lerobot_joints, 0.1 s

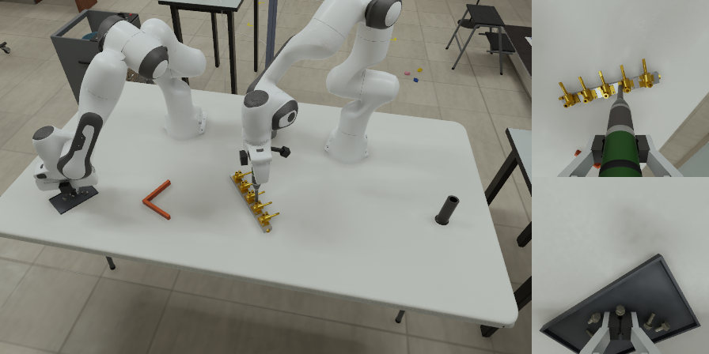R joints 14 42 -40 126 56 32 -91, 502 -633 15, 0 0 -100, -36 93 0, 3. L joints 4 2 36 138 -1 40 -27, 438 49 202, 0 0 -100, 93 38 0, 31. Camera 1295 226 1075, -69 -12 -72, -19 98 2
{"right_j1.pos": 13.8, "right_j2.pos": 42.1, "right_j3.pos": -40.0, "right_j4.pos": 126.3, "right_j5.pos": 55.8, "right_j6.pos": 31.5, "right_j7.pos": -90.8, "right_grip.pos": 3, "left_j1.pos": 3.7, "left_j2.pos": 1.7, "left_j3.pos": 35.7, "left_j4.pos": 138.4, "left_j5.pos": -1.4, "left_j6.pos": 40.3, "left_j7.pos": -27.1, "left_grip.pos": 39}

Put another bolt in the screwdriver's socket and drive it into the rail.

{"right_j1.pos": 13.8, "right_j2.pos": 42.1, "right_j3.pos": -40.0, "right_j4.pos": 126.3, "right_j5.pos": 55.8, "right_j6.pos": 31.5, "right_j7.pos": -90.8, "right_grip.pos": 0, "left_j1.pos": 3.7, "left_j2.pos": 1.4, "left_j3.pos": 35.7, "left_j4.pos": 138.4, "left_j5.pos": -1.6, "left_j6.pos": 40.5, "left_j7.pos": -26.8, "left_grip.pos": 0}
